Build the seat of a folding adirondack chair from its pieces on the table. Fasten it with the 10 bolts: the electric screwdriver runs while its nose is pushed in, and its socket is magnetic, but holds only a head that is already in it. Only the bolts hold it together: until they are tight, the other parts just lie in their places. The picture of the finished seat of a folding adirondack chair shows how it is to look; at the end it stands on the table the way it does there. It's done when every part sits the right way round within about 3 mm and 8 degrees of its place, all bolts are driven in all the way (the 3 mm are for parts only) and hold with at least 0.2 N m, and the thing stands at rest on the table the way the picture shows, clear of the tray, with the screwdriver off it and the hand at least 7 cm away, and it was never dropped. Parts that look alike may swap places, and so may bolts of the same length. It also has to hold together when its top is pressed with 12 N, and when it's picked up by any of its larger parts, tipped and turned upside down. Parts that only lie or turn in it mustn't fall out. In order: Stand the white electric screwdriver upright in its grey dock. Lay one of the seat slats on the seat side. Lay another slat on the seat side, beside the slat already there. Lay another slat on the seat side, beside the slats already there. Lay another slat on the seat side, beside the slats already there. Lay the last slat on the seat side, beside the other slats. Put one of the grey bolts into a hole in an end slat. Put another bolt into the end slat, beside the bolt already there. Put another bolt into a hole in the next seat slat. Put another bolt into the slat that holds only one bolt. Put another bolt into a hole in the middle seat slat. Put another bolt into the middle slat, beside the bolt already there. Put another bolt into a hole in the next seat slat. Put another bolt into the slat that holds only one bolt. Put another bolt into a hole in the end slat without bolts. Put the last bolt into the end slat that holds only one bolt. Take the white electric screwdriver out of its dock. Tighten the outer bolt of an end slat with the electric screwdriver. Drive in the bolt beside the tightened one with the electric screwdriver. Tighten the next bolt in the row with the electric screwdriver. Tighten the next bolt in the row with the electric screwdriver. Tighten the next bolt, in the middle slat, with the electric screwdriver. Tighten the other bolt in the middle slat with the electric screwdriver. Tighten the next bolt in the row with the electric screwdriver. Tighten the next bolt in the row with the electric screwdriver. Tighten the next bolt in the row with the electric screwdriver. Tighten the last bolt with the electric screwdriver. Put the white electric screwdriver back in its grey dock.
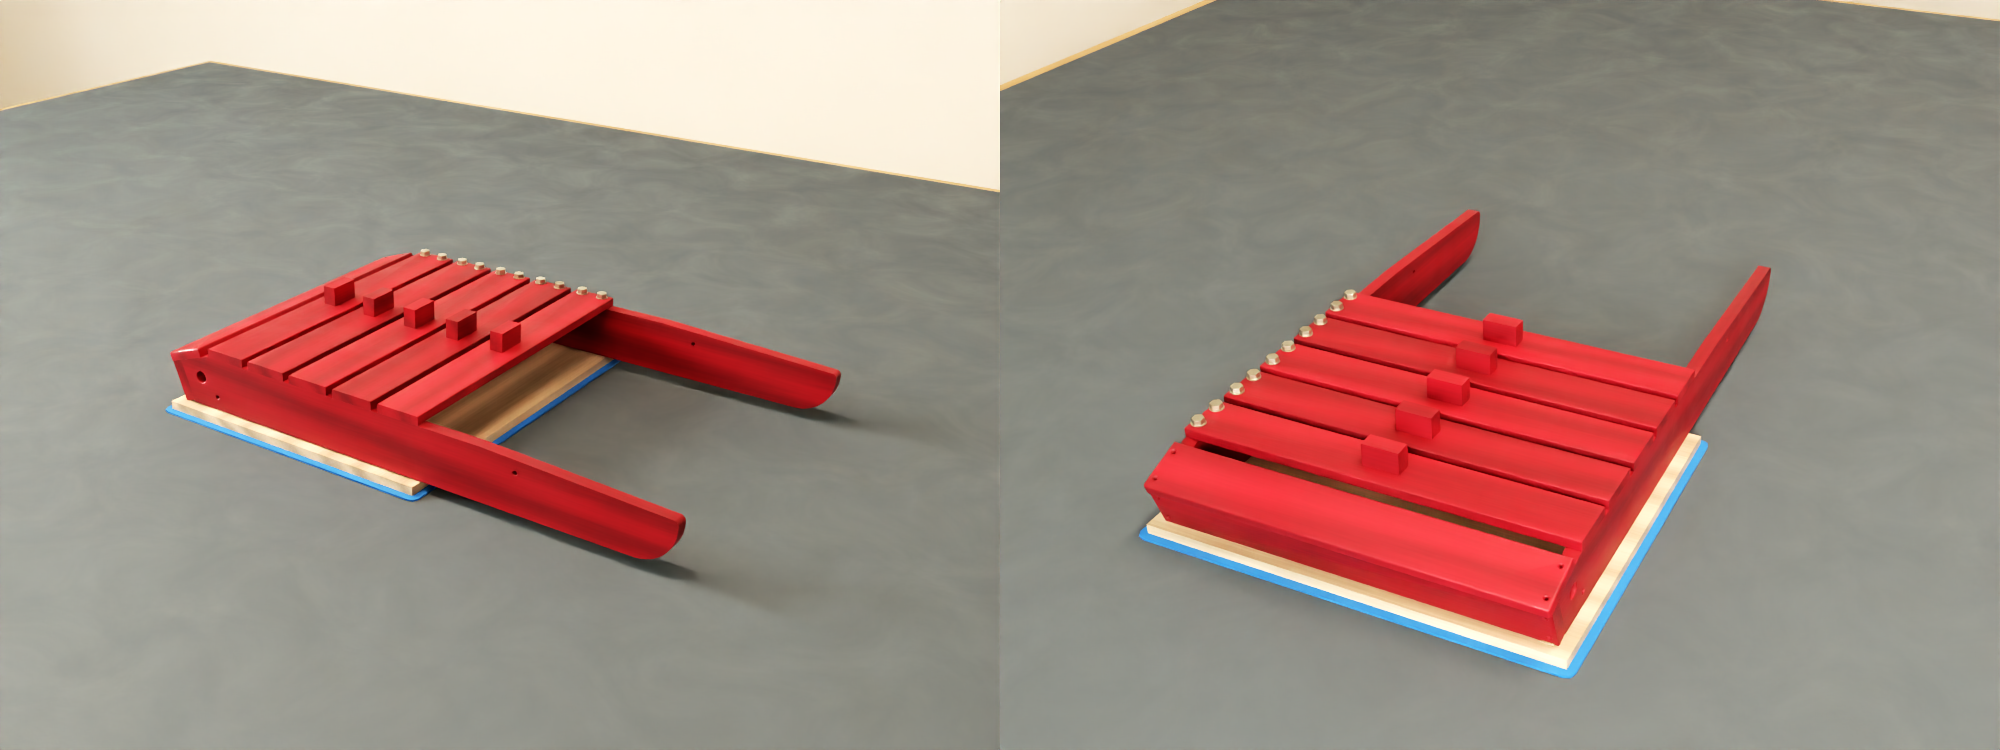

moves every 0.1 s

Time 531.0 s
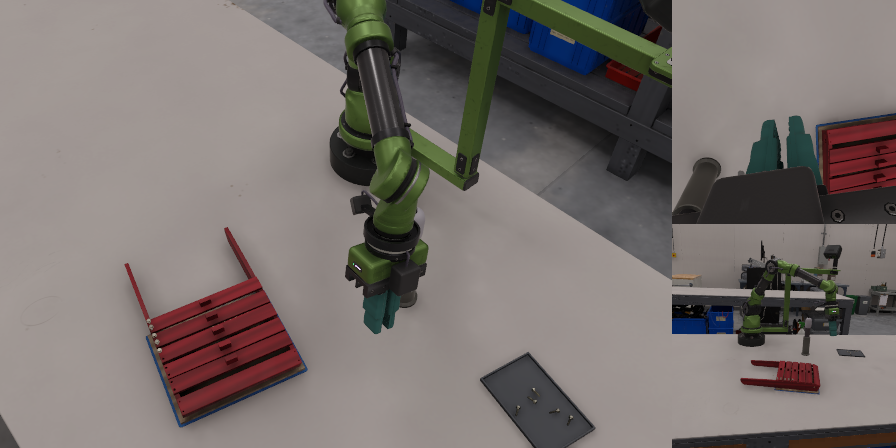C547 R515688378492597478417482447011e506610464

R551504496496497498500
R550505496495497498500
R550506496495497498500
R549512496496497498500
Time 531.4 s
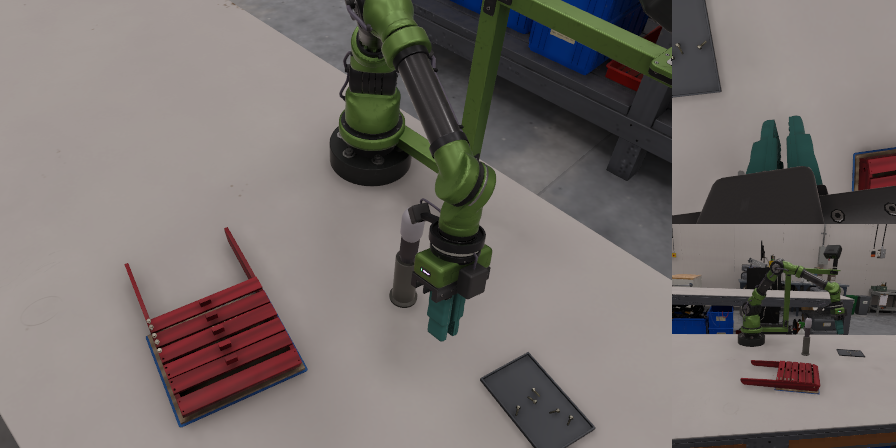C547 R537690376496596471419480445011e513611463

R547519497497497498500
R546525498497497497500
R547526498496497496500
R547527498497497496500
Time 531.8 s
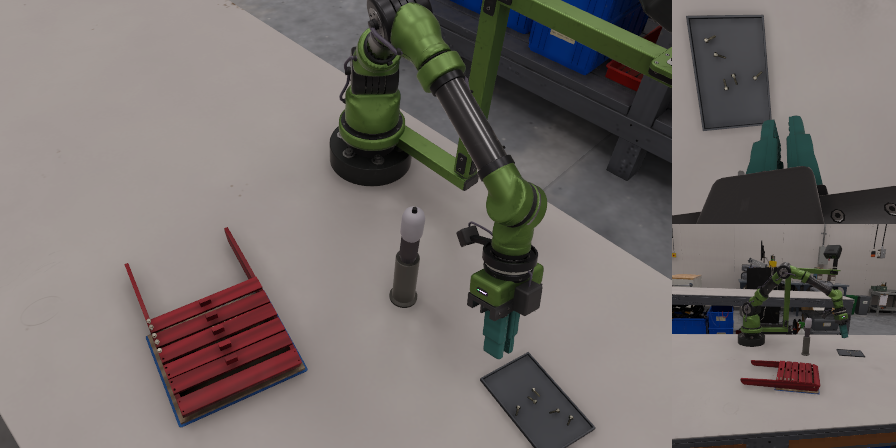C547 R557701375502594467421481442011e521615457

R544529498497497497500
R540530497497497497500e512520483
R538528497498497496500e505524480
R528525496499498496500
